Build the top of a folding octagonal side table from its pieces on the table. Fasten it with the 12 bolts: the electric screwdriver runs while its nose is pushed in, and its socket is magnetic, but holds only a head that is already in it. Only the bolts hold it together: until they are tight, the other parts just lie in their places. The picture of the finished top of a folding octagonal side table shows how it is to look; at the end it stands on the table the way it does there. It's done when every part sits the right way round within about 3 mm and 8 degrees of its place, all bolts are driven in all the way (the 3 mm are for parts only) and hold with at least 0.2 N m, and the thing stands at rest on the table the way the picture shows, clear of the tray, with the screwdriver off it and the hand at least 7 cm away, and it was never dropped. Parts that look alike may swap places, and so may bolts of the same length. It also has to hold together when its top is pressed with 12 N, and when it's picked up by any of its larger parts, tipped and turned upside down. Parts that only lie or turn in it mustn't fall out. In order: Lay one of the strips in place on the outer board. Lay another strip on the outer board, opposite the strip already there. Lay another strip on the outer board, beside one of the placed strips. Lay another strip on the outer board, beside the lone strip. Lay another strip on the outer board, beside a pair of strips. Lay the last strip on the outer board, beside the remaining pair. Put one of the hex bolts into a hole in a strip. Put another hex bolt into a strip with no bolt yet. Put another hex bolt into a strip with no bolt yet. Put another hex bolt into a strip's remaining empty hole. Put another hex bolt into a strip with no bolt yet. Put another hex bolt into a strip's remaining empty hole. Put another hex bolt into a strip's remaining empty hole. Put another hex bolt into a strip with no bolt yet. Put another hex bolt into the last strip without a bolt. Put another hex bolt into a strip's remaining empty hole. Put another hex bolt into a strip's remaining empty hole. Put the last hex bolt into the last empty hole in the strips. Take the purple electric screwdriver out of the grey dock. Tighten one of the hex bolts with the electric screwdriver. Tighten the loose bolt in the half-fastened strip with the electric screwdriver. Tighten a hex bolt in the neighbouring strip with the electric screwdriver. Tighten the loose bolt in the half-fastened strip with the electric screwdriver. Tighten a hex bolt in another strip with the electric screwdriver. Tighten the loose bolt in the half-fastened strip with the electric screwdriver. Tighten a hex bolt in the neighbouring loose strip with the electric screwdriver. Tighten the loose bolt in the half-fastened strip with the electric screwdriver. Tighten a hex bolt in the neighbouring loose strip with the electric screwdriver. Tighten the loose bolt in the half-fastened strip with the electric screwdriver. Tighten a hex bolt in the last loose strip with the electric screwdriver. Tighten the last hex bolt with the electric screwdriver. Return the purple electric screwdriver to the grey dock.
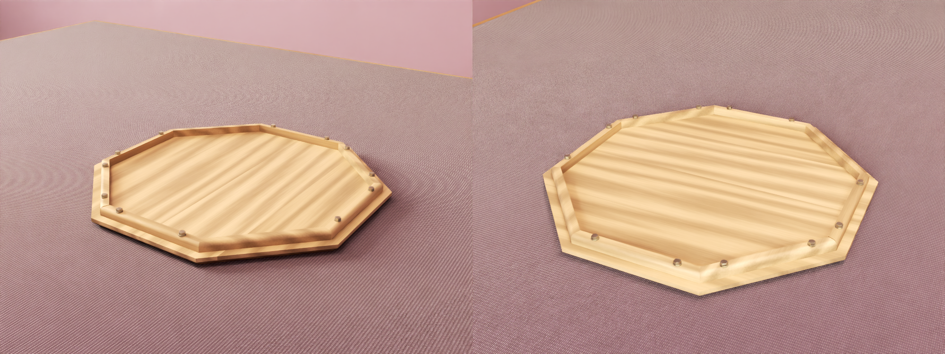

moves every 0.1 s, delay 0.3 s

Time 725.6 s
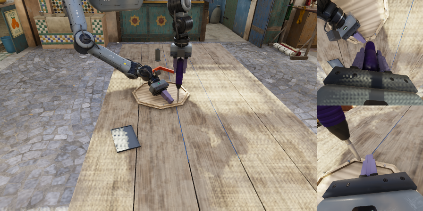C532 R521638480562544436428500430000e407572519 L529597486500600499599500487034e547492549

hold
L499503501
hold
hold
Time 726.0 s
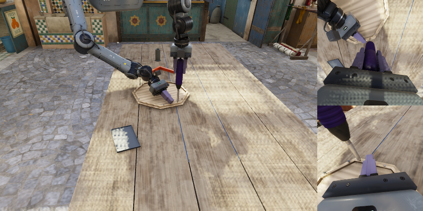C532 R521638480562544436428500430000e407572519 L529597486500600499599500487034e547492549

L499502501
hold
hold
hold
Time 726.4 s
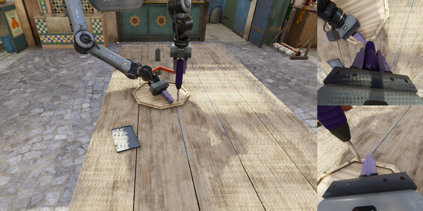C532 R521638480562544436428500430000e407572519 L529598486500600499599500487034e547492549

L499503502
L500503501
L500503501
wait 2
L499503501
hold
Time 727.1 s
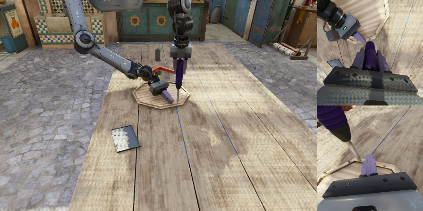C532 R521638480562544436428500430000e407572519 L529598486500600499599500486034e547493548

L499504502
hold
L500503502
hold
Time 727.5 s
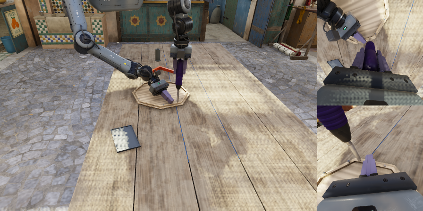C532 R521638480562544436428500430000e407572519 L529598486500600500599500487034e547493548

hold
L499504502
hold
hold
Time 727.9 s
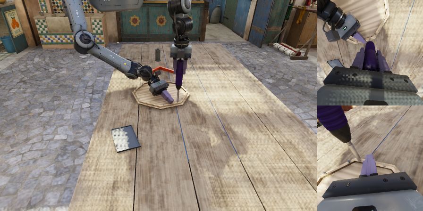C532 R521638480562544436428500430000e407572519 L529598486500600499599500487034e547493549

hold
R498506502 L500504502
hold
hold
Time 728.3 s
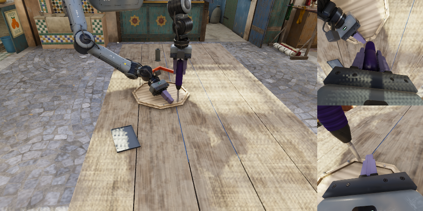C532 R521638480562544436428500430000e407572519 L529598486500600499599500487034e547493549

L499503501
hold
L499504502
R497506504
